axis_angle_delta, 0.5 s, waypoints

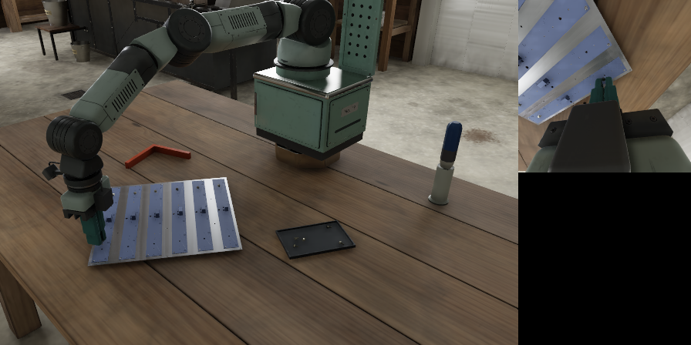R 663 -21 39, 0 0 -100, 87 49 0, 6. Camera 975 748 609, -63 -61 -48, -70 72 0

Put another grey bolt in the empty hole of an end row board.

position: 0.2 0.0 -0.7; rotation: -0.71 -0.70 0.02 0.3; gripper: 0.0
